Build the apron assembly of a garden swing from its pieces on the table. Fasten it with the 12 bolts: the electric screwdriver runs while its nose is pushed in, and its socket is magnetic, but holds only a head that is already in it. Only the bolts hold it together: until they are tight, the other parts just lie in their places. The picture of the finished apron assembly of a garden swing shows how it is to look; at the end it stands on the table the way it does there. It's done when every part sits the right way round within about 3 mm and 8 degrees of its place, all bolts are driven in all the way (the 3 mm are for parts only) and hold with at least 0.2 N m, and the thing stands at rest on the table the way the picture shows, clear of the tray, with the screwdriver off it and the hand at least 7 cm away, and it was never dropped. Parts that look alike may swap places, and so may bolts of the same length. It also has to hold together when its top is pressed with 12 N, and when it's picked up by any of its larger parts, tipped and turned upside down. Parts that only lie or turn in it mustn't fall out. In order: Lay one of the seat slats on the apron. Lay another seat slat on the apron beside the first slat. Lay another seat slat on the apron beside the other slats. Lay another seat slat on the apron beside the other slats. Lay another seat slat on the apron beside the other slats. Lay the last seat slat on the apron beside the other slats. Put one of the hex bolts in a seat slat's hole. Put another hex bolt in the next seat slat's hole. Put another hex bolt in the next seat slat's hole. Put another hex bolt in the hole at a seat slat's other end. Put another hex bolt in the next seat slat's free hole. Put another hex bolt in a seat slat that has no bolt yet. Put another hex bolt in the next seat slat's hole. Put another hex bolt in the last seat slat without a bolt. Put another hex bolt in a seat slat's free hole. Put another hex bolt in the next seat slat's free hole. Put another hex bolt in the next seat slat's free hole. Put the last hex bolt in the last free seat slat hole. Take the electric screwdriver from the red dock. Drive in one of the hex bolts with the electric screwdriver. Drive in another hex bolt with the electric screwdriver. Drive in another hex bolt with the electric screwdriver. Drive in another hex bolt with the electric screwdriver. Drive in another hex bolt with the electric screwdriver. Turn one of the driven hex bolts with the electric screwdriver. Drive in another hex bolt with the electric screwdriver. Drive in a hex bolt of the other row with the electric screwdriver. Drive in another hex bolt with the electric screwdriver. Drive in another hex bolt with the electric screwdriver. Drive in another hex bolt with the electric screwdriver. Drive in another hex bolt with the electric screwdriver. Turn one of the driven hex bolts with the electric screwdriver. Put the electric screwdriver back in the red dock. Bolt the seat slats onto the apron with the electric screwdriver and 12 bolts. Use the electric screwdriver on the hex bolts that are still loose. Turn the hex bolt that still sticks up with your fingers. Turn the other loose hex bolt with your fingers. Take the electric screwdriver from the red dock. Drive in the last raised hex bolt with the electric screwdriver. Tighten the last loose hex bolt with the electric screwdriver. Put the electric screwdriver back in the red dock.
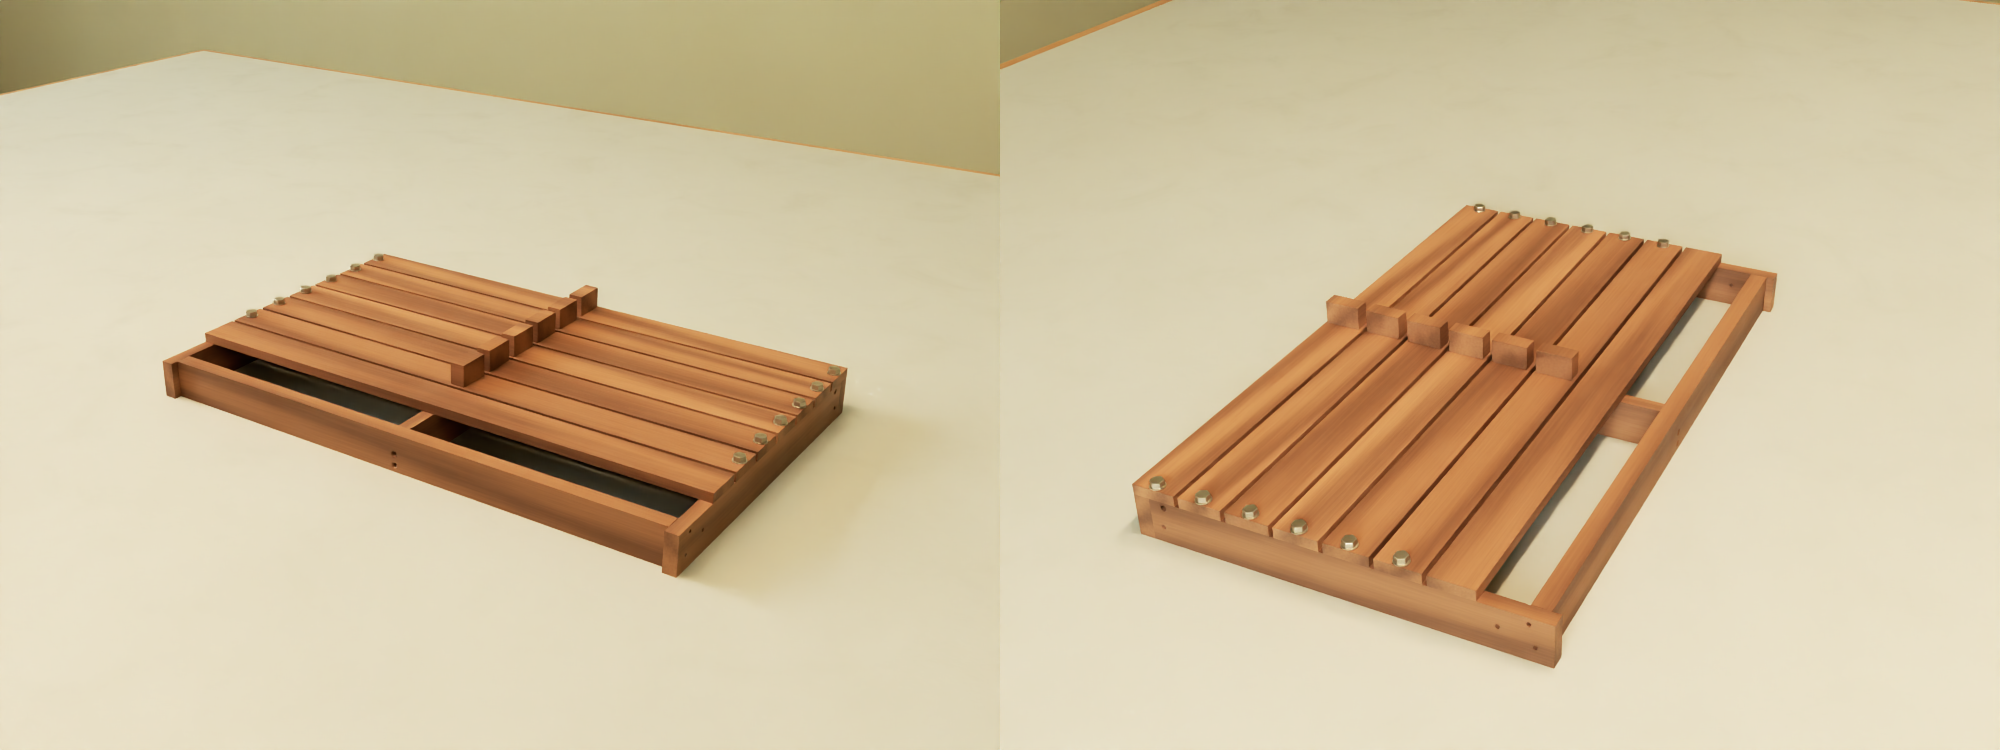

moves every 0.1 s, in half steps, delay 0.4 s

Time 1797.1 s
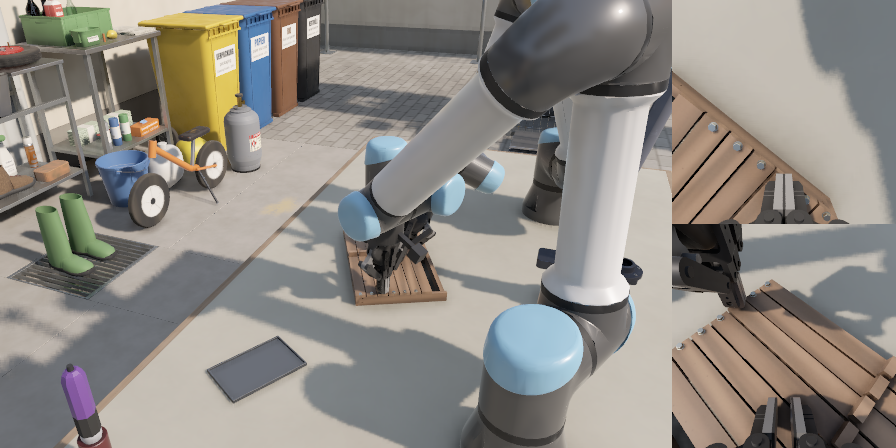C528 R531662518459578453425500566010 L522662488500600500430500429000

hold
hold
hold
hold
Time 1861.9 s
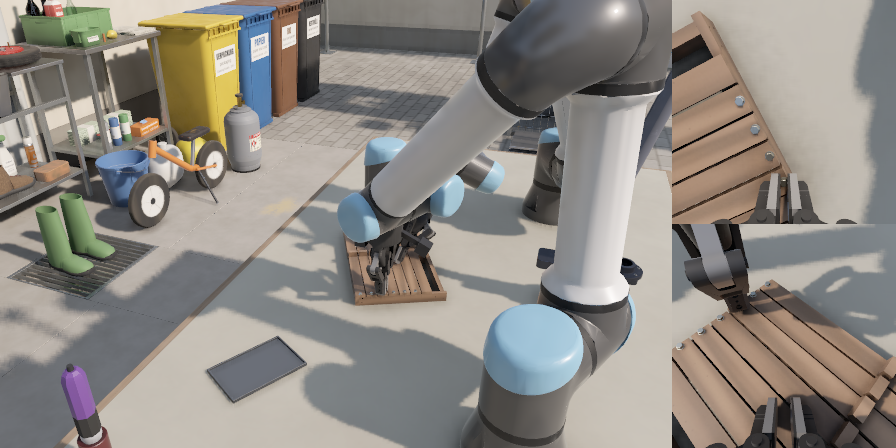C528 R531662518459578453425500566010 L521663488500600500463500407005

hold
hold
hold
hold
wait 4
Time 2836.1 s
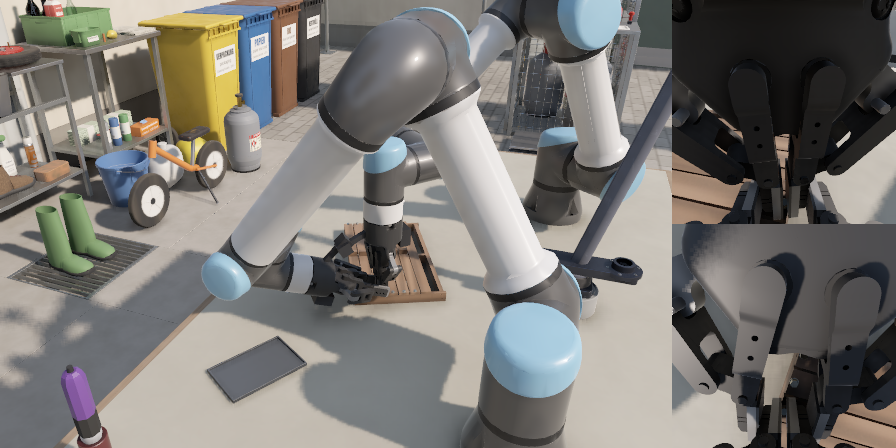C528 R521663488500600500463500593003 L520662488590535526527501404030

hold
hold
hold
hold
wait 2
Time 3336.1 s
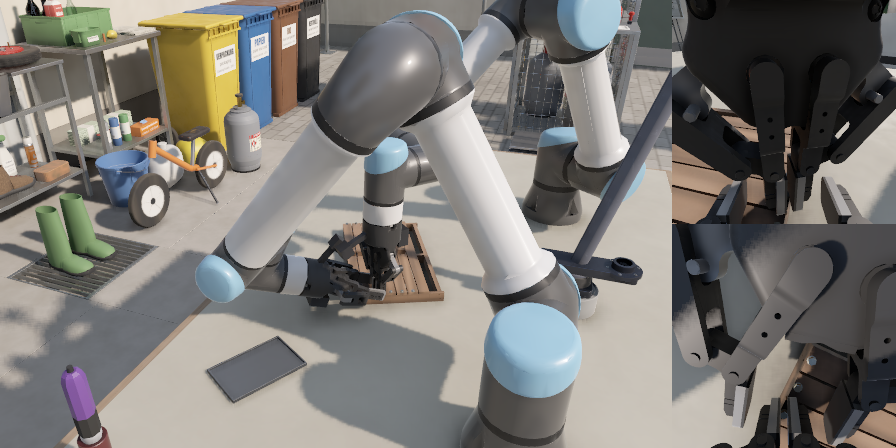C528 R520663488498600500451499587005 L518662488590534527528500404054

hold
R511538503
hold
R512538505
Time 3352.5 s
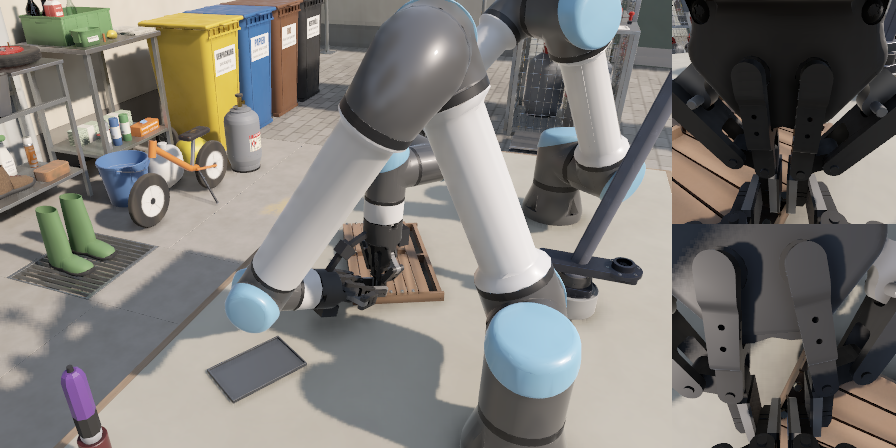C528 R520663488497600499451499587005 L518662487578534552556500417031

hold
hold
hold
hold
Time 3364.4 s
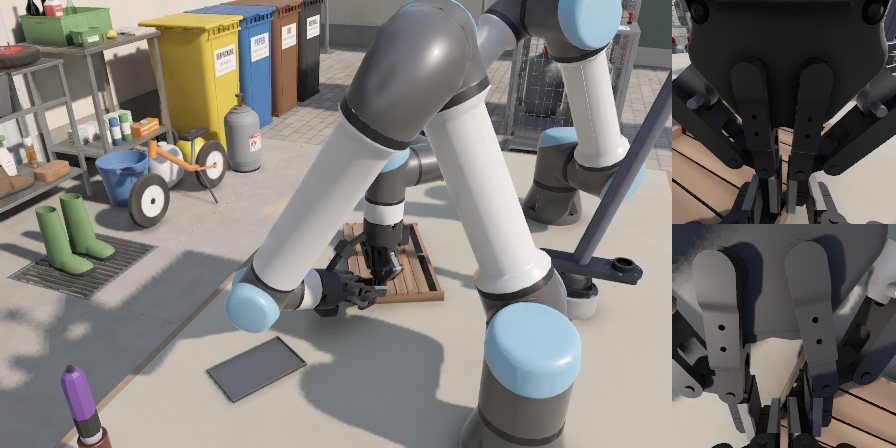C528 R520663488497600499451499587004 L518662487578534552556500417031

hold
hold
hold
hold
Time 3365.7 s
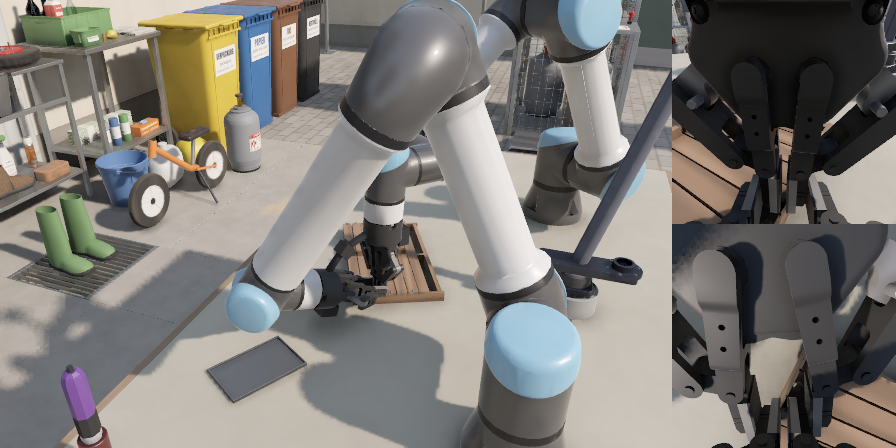C528 R520663488497600499451499587004 L518662487578534552556500417031

hold
hold
hold
hold
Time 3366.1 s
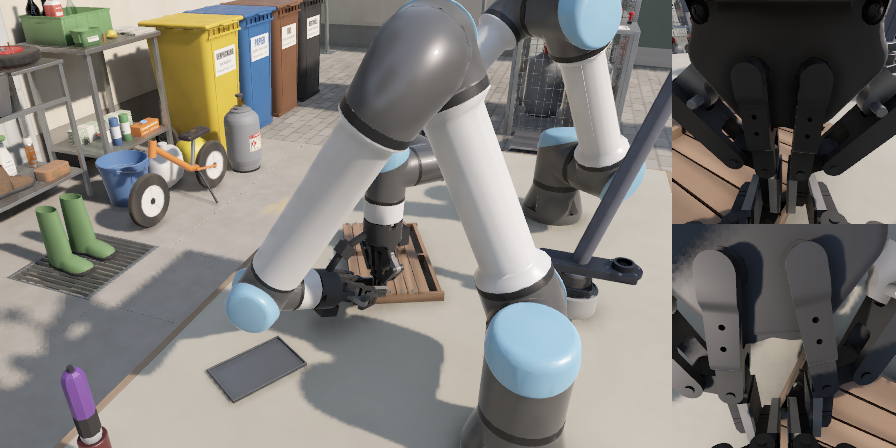C528 R520663488497600499451499587004 L518662487578534552556500417031

hold
hold
hold
hold
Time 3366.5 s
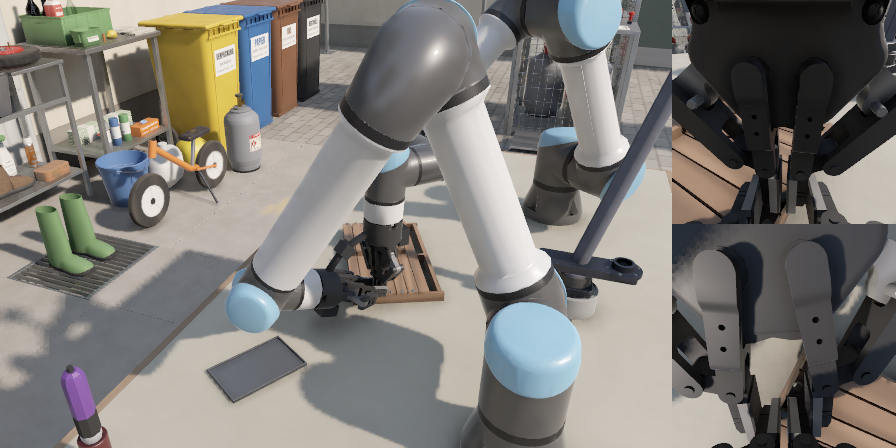C528 R520663488497600499451499587005 L518662487578534552556500417031

hold
hold
hold
hold
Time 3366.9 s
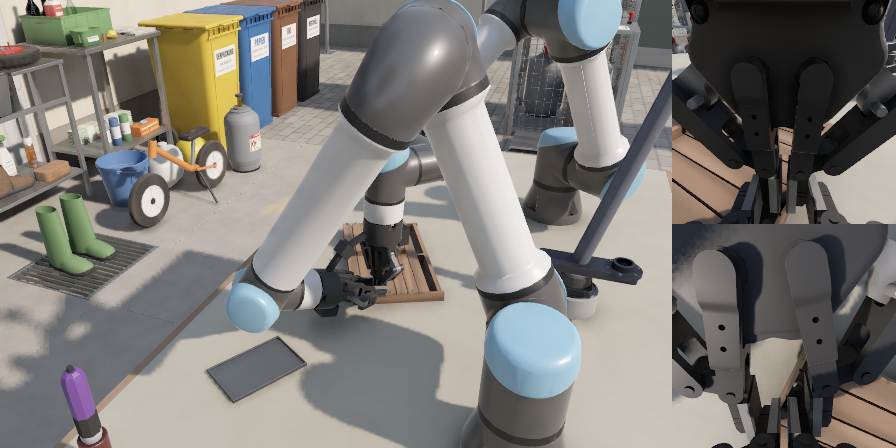C528 R520663488497600499451499587005 L518662487578534552556500417031

hold
hold
hold
hold
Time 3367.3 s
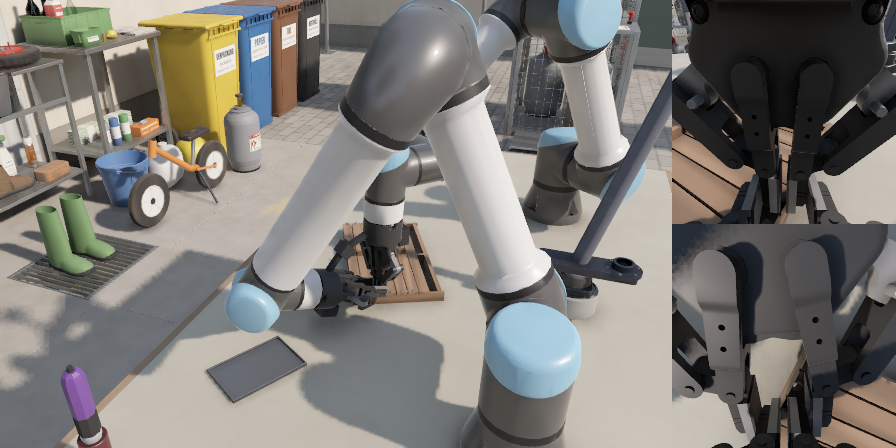C528 R520663488497600499451499587005 L518662487578534552556500417031

hold
hold
hold
hold
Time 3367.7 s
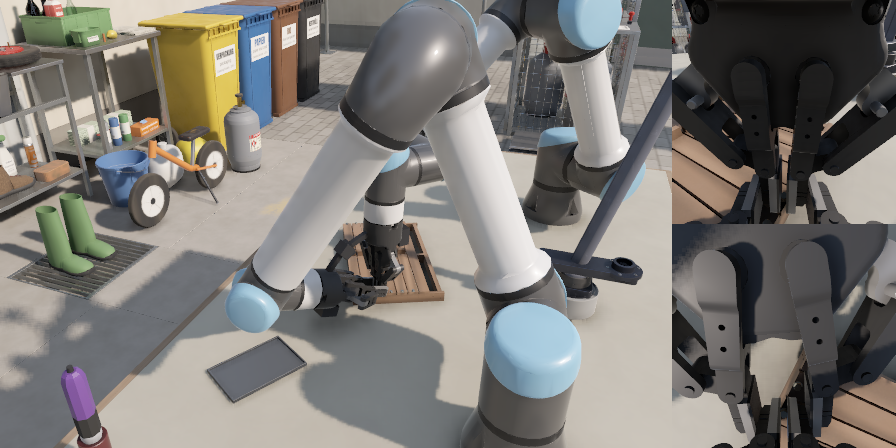C528 R520663488497600499451499587005 L518662487578534552556500417031

hold
hold
hold
R514542508503498496500
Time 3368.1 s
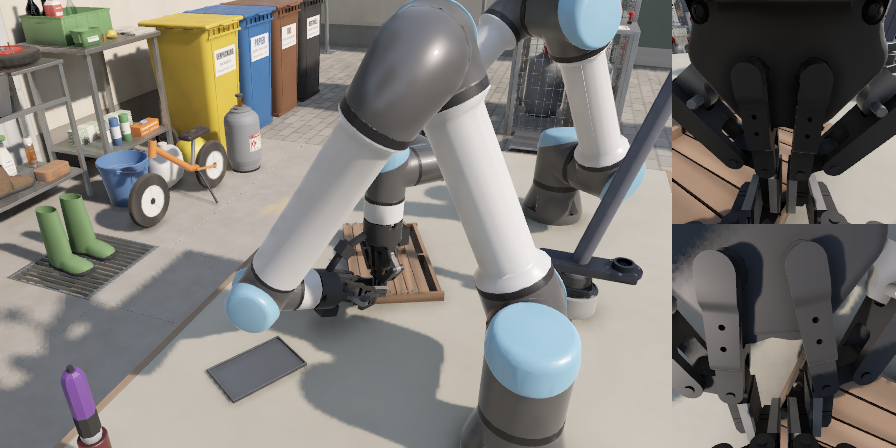C528 R520663488497600499451499587005 L518662487578534552556500417031

R514544508502496495500
R514544508502494495500
R514544508503492496500
R514542508504492495500
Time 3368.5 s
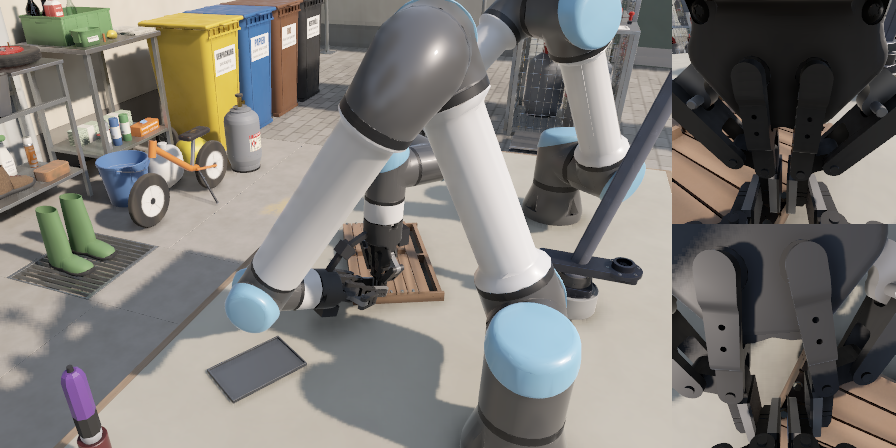C528 R520663488497600499451499587004 L518662487578534552556500417031

R514542508503492494500
hold
hold
hold
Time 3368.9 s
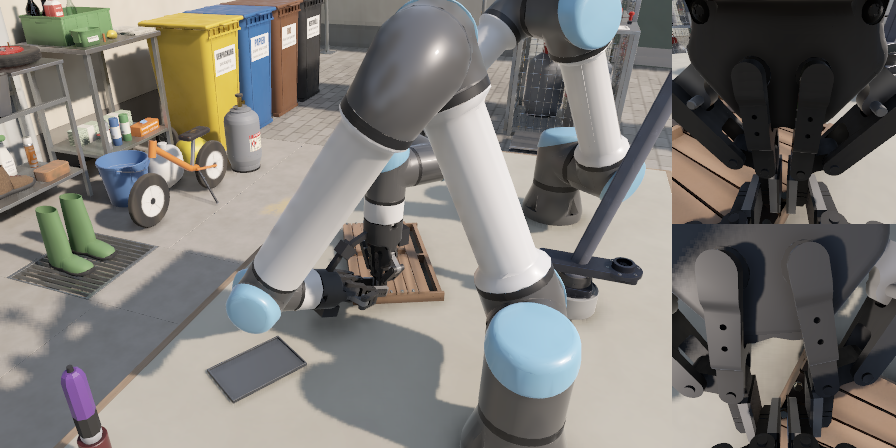C528 R520663488497600499449499586004 L518662487578534553556500417031

hold
hold
hold
hold
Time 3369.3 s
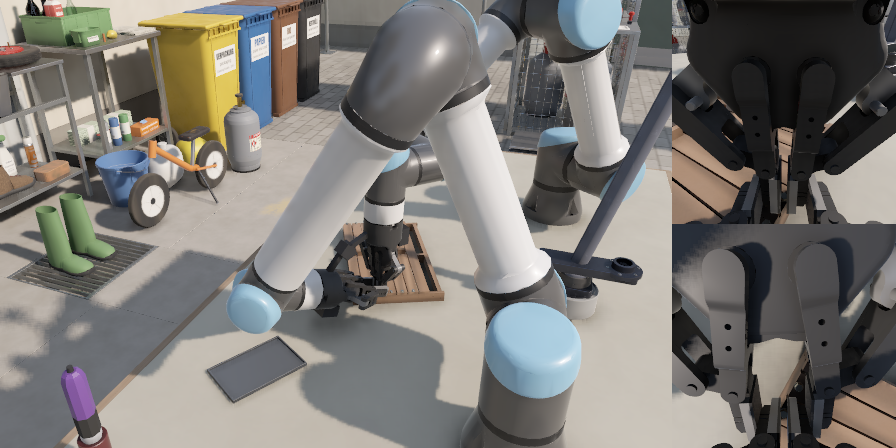C528 R520663488497600499448499585004 L518662487578534553556500417030

hold
hold
hold
hold
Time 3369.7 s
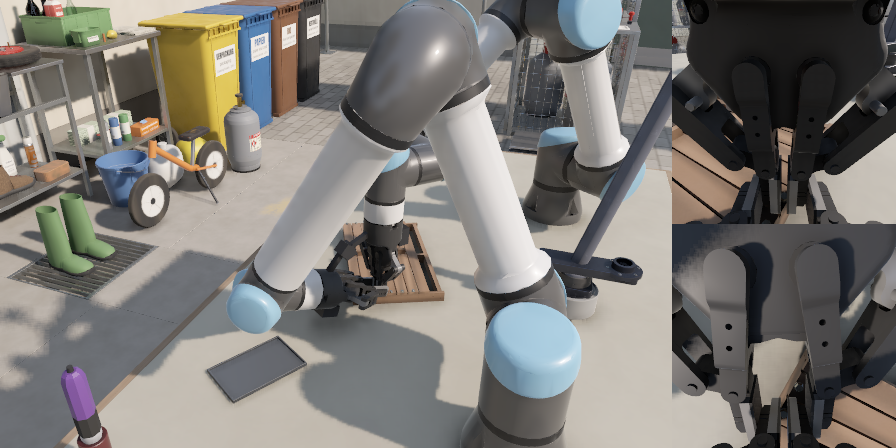C528 R520663488497600499448499585004 L518662487578534553556500417030

hold
R514544508
hold
hold
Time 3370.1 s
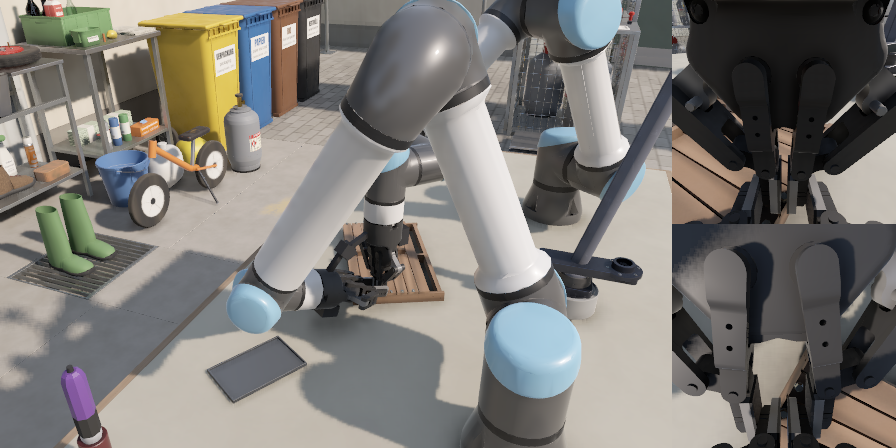C528 R520663488497600499447499585004 L518662487578534553556500417030

hold
hold
hold
hold
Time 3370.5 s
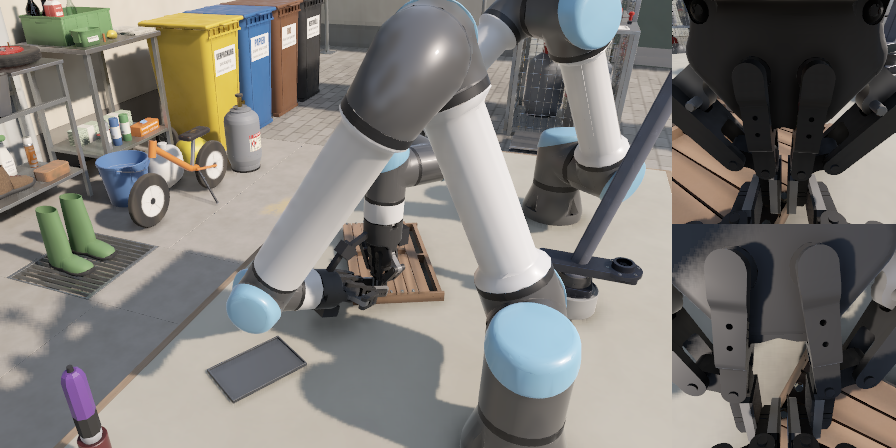C528 R520663488497600499447499585005 L518662487578534553556500417030

hold
hold
hold
hold
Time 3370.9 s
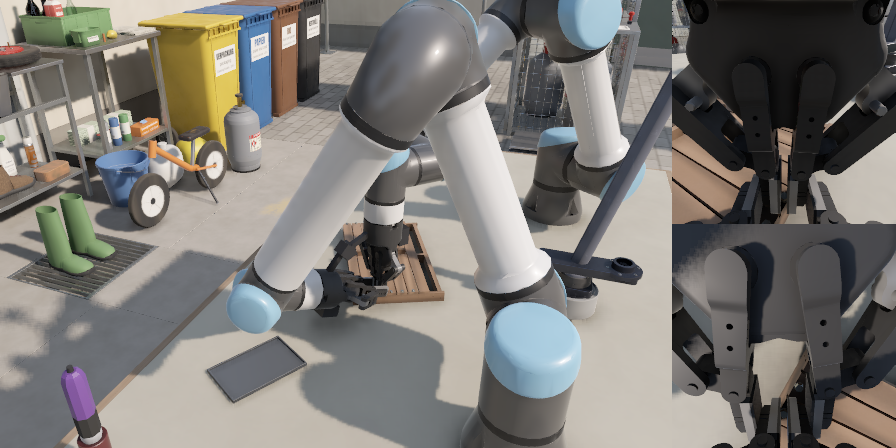C528 R520663488497600499447499585005 L518662487578534553556500417030

hold
hold
hold
hold
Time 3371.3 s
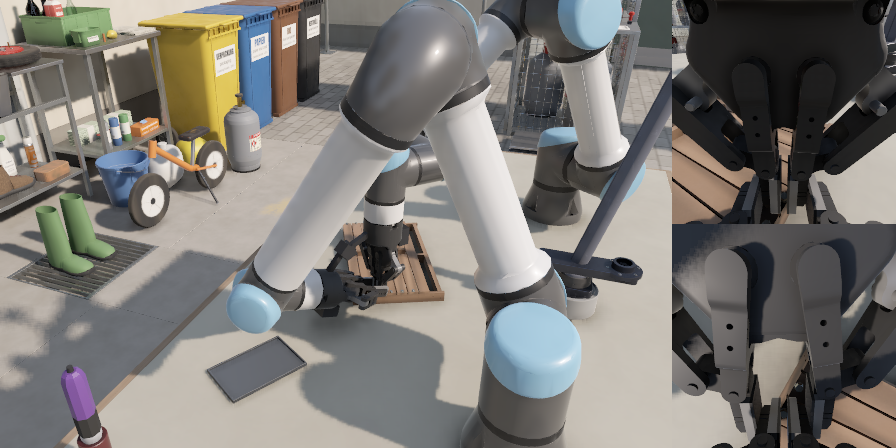C528 R520663488497600499447499585004 L518662487578534553556500417030

hold
hold
hold
hold
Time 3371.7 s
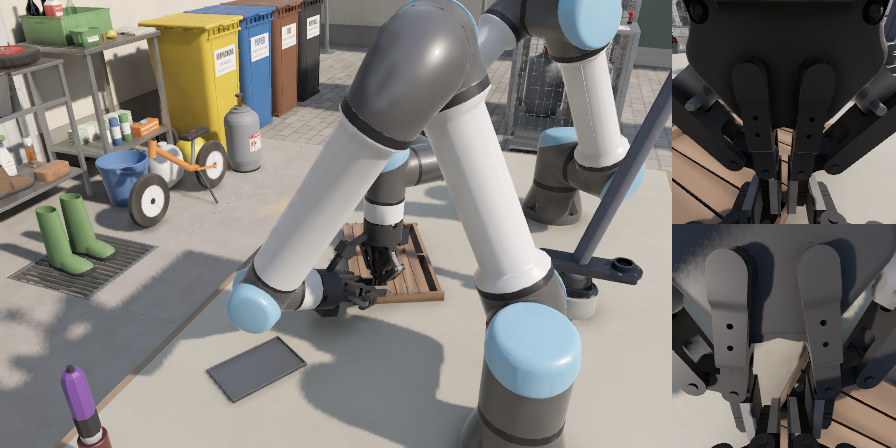C528 R520663488497600499447499585005 L519662487578534553556500417030

hold
hold
hold
hold
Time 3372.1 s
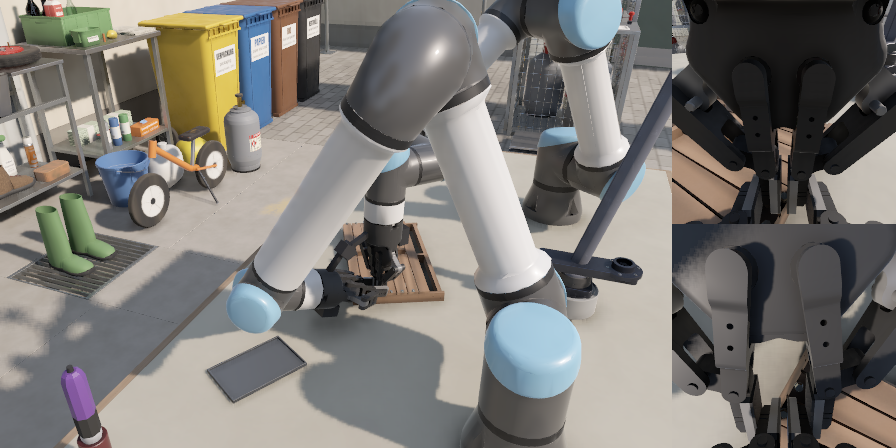C528 R520663488497600499447499585005 L519662487578534553556500417030

hold
hold
hold
hold
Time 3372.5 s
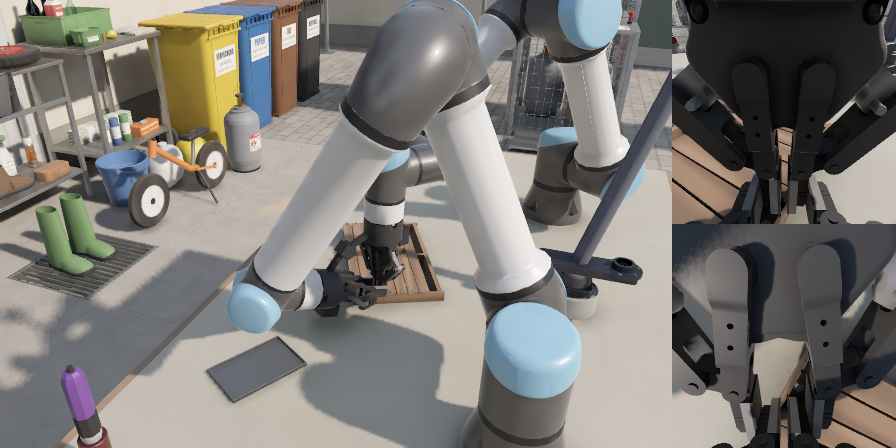C528 R520663488497600499447499585005 L519662487578534553556500417030

hold
hold
hold
hold
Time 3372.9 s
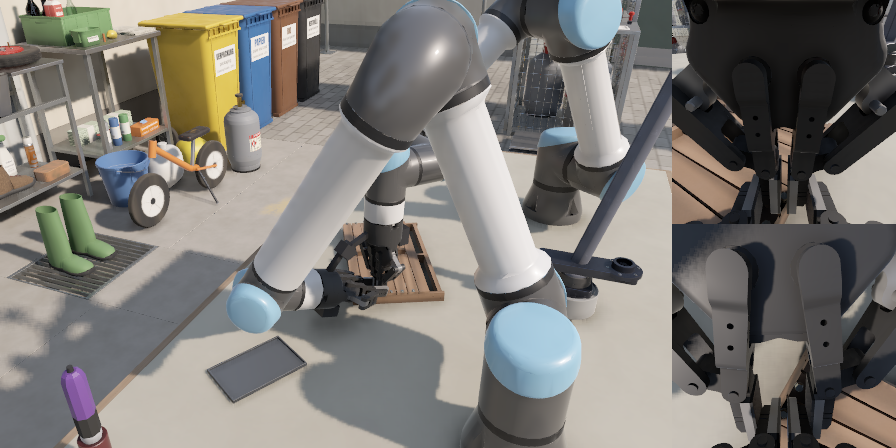C528 R520663488497600499447499585005 L519662487578534553556500417030

hold
R514544508503496494500
R514544508503492494500
R514544508502490495500
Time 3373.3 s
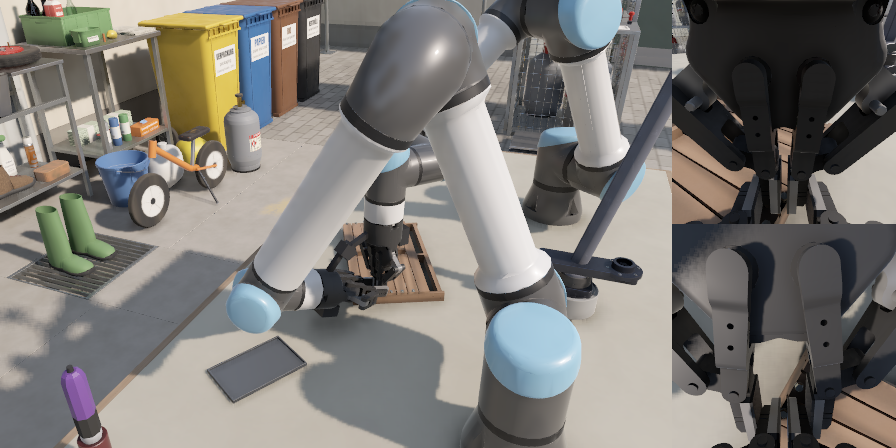C528 R520663488497600499447499585005 L519662487578534553556500417030

R514544508503490496500
R514544508504490495500
R514544508502488495500
R514544508502490495500 L497500499
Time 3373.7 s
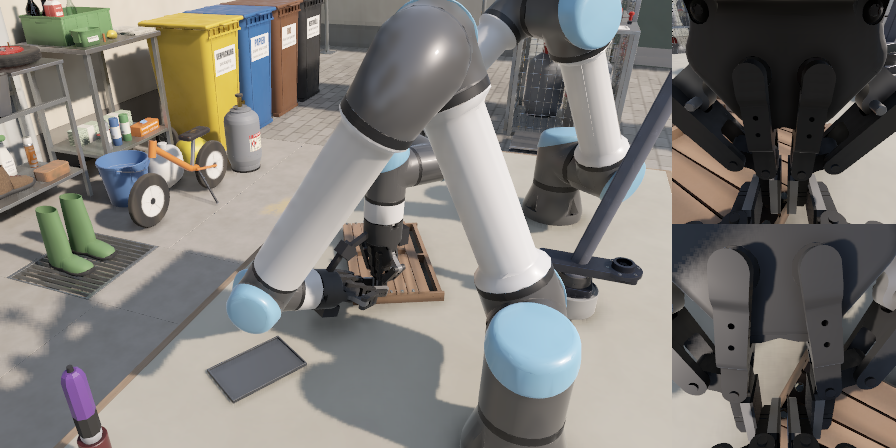C528 R520663488497600499446499584004 L519662487578534553556500417030

hold
hold
hold
hold
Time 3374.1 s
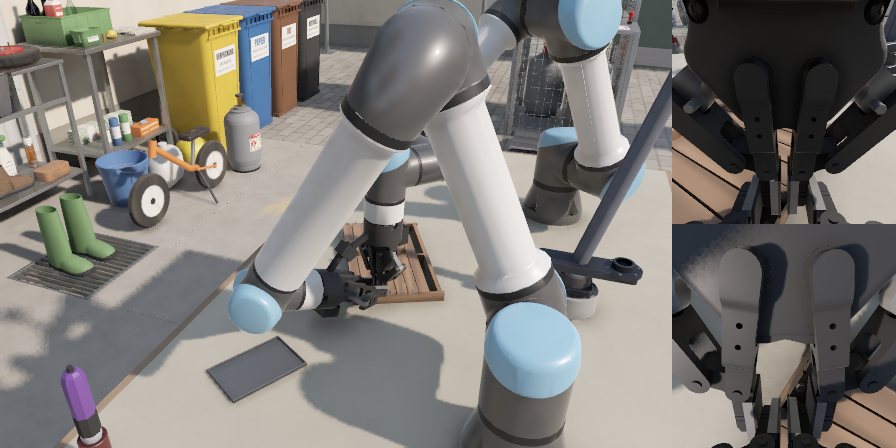C528 R520663488497600499442499582004 L519662487578534553556500417030

hold
hold
hold
hold
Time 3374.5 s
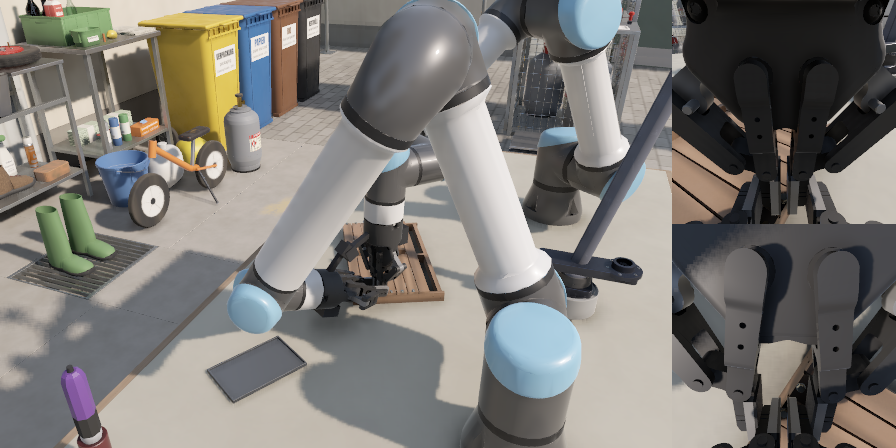C528 R520663488497600499442499581004 L519662487578534553556500417030

hold
hold
hold
hold
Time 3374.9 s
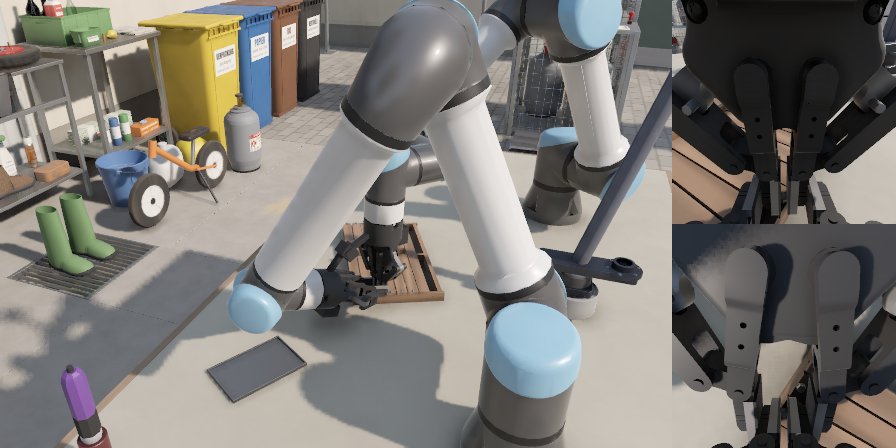C528 R520663488497600499441499581004 L519662487578534553556500417030

hold
hold
hold
hold
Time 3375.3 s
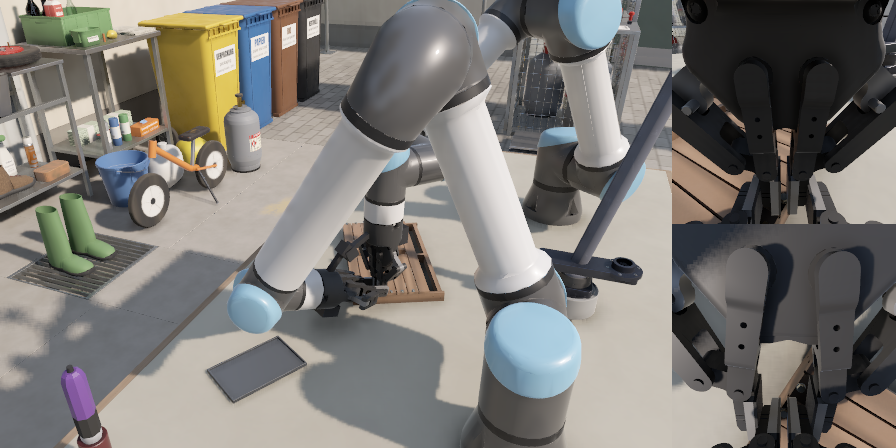C528 R520663488497600499441499581004 L519662487578534553556500417030

hold
hold
hold
hold
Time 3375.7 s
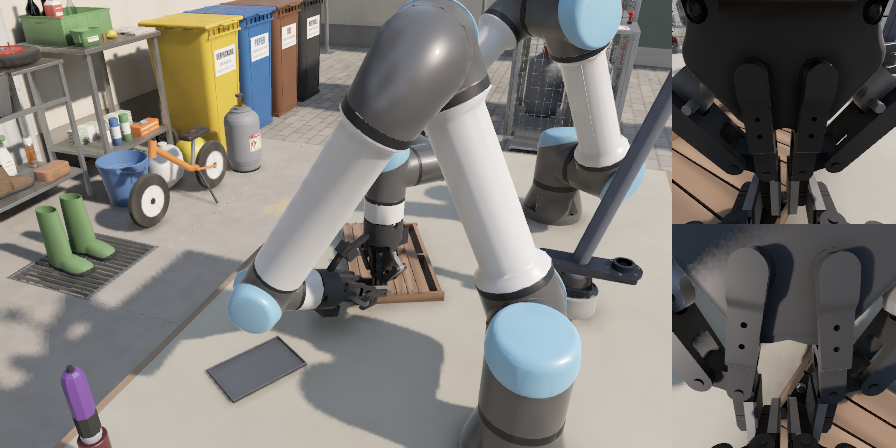C528 R520663488497600499441499581004 L519662487578534553556500417030

hold
hold
hold
hold
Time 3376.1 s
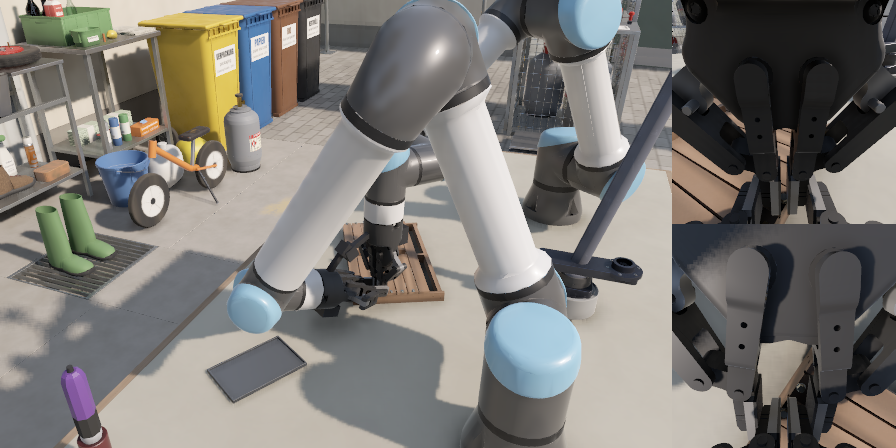C528 R520663488497600499441499581004 L519662487578534553556500417030

hold
hold
hold
hold
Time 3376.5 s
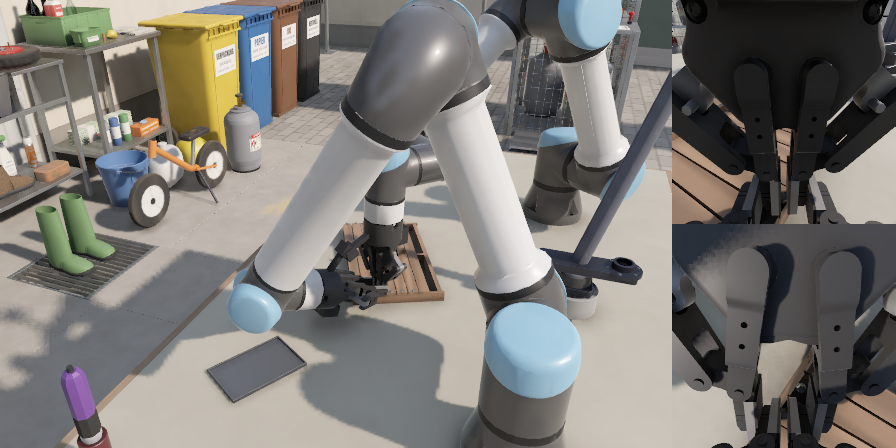C528 R520663488497600499441499581004 L519662487578534553556500417030

hold
hold
hold
hold
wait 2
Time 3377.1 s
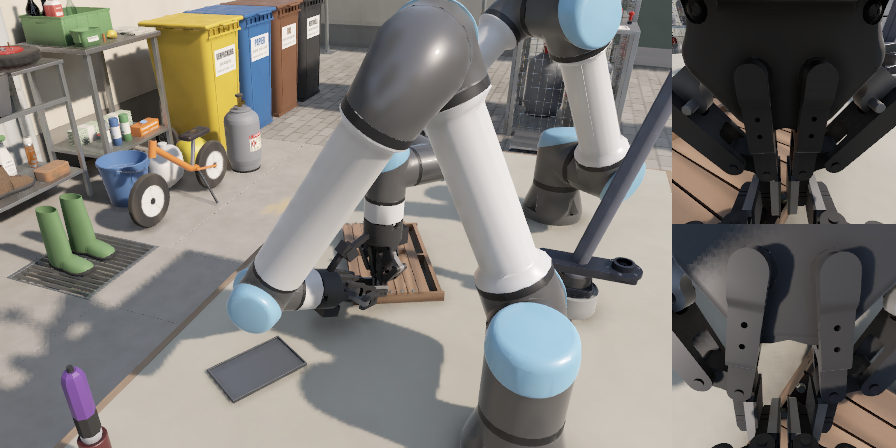C528 R520663488497600499441499581004 L519662487578534553556500417030

hold
hold
hold
hold
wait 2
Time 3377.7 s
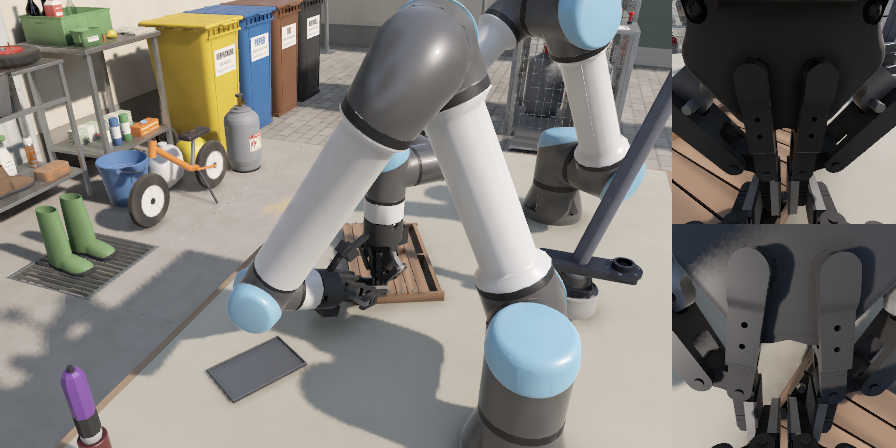C528 R520663488497600499441499581004 L519662487578534553556500417030

hold
R514544508503494496500
R514544508503490496500
R514544508502488495500
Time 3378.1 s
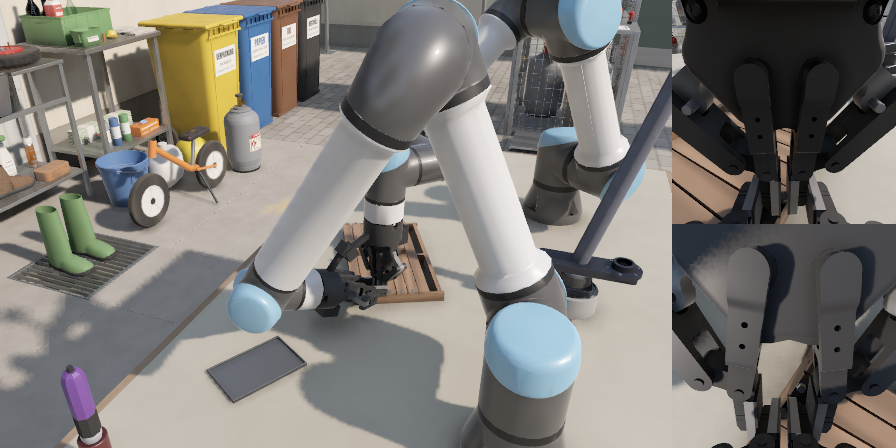C528 R520663488497600499441499581004 L519662487578534553556500417030

R514544508502486495500
R514544508503486496500
R514542508503486496500
R514542508503488496500
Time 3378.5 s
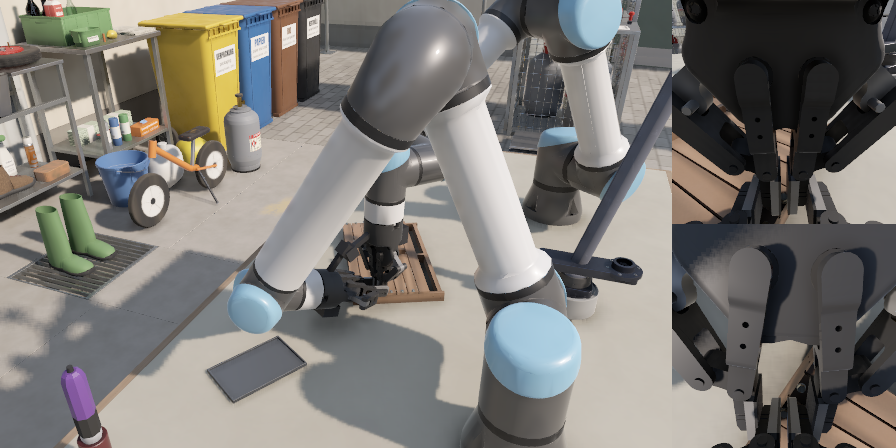C528 R520663488497600499439499579004 L519662487578534553557500417030

R512542509503490496500
hold
hold
hold
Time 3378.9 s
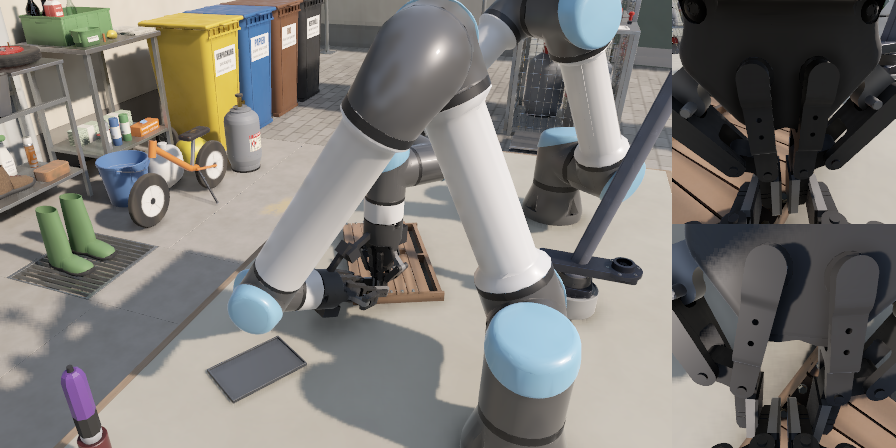C528 R520663488497600499435499576005 L519662487577534554557500418031

hold
hold
hold
hold
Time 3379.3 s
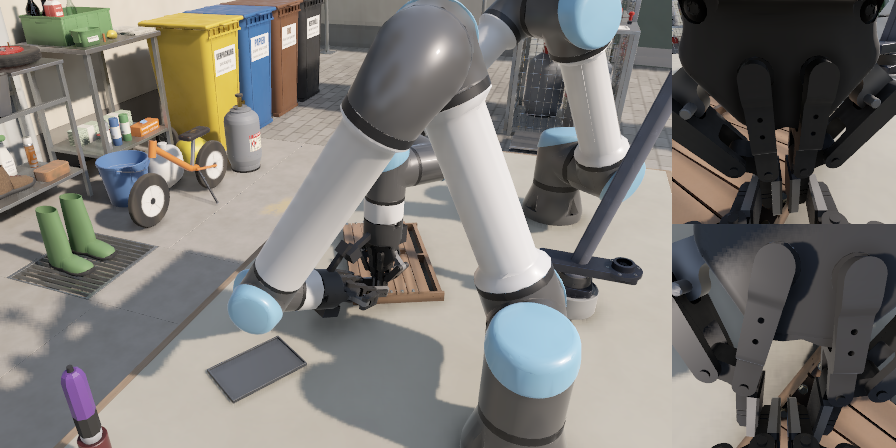C528 R520663488497600499434499575005 L519662487577534553557500418031

hold
hold
hold
hold
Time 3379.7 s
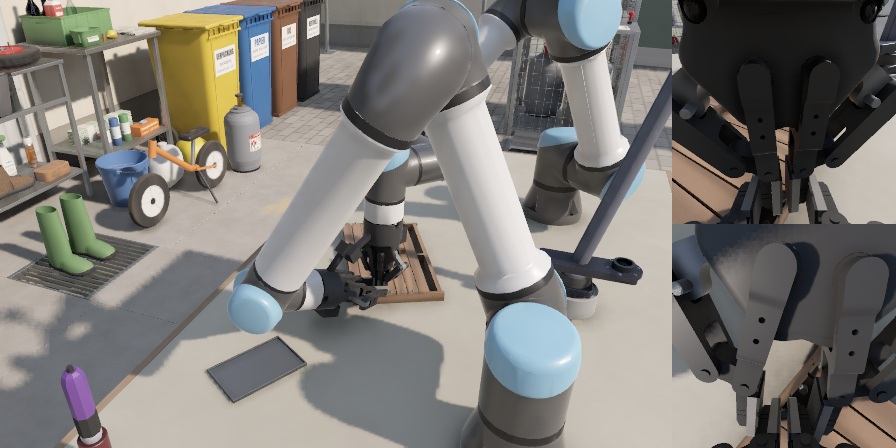C528 R520663488497600499433499575005 L519662487578534553557500418031

hold
hold
hold
hold
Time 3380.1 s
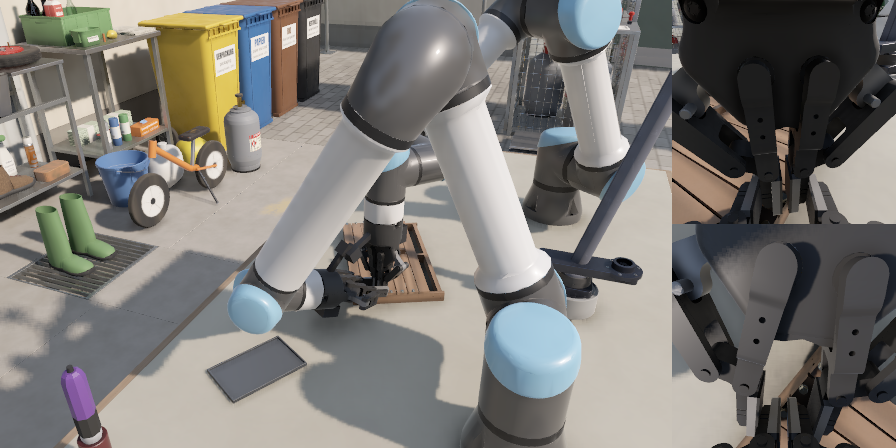C528 R520663488497600499433499574005 L519662487578534553557500418031

hold
hold
hold
hold
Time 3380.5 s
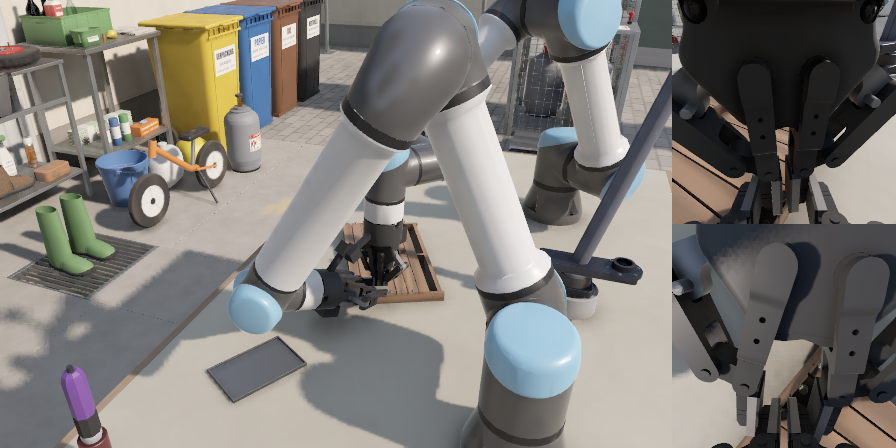C528 R520663488497600499433499574005 L519662487578534553557501417031

hold
hold
hold
hold
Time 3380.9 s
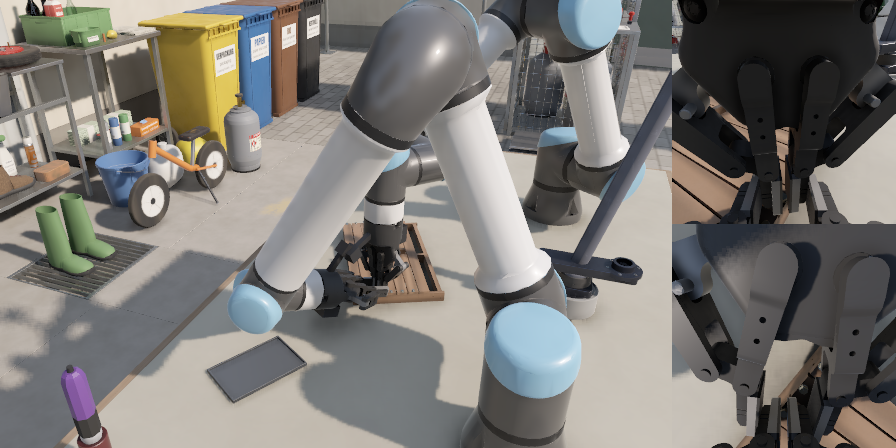C528 R520663488497600499433499574005 L519662487578534553556500417031

hold
hold
hold
hold
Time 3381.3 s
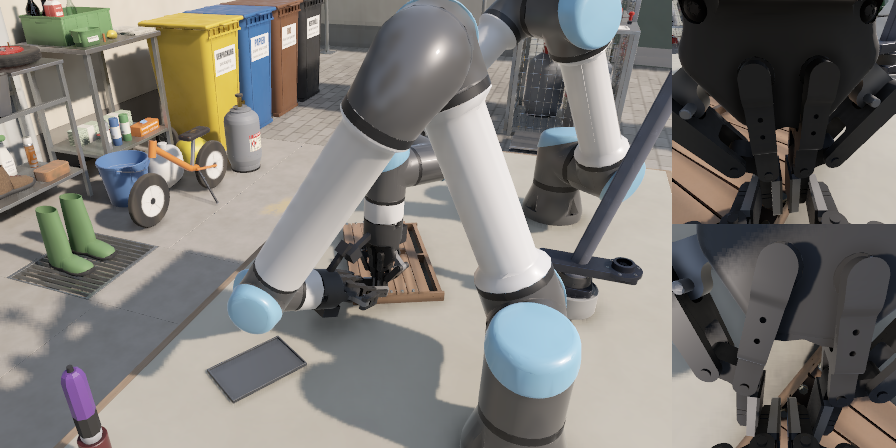C528 R520663488497600499433499574005 L519662487578534553556500417032

hold
hold
hold
hold
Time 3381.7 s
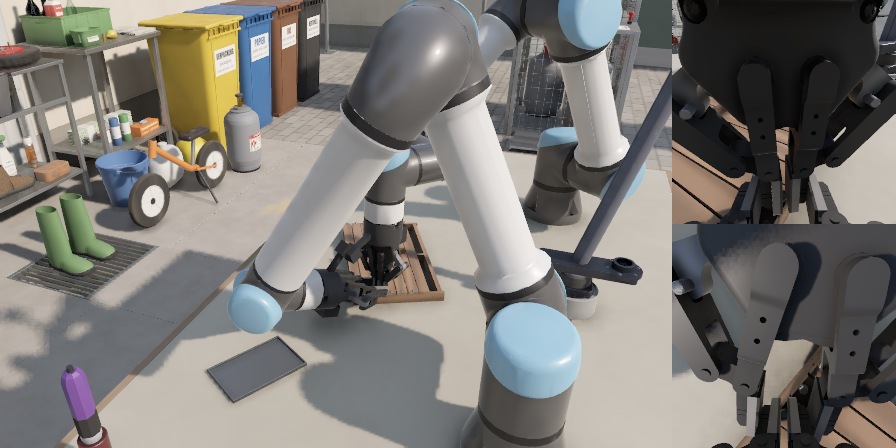C528 R520663488497600499433499574005 L519662487578534553556501417032

hold
hold
hold
hold
